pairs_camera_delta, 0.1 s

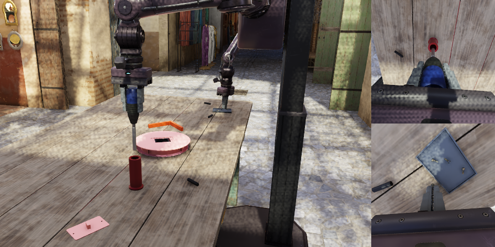R 231 -100 1919, -4 95 32, 70 -21 69, 2. L -159 -48 976, -1 95 30, -96 -9 25, 37. Base. Camera 1273, 1 -96 -30

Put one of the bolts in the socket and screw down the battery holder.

R: position x=-20 y=+9 z=-47 rotation rx=+1.8 ry=-11.6 rz=-1.3 grip=+1 | L: position x=+0 y=-1 z=+0 grip=-37 | base forward=+0 left=+0 turn_left=+0.0
